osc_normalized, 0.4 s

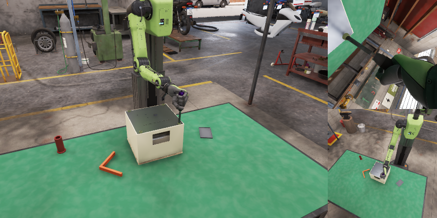R 708 -282 338, 76 -65 -6, 65 76 -5, 0, tips 35 64 102, 20 38 67, 5 37 66, -9 34 60. Base. Camera 1448 -834 846, -73 47 -49, 53 85 1

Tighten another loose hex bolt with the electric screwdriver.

[-0.001, -0.001, -0.002, 0.000, 0.000, 0.000, 1.00, 0.000, 0.000, 0.000, -0.006, 0.000, 0.000, 0.000, 0.000, 0.000, 0.000, 0.000, 0.000, 0.000, 0.000, 0.000]
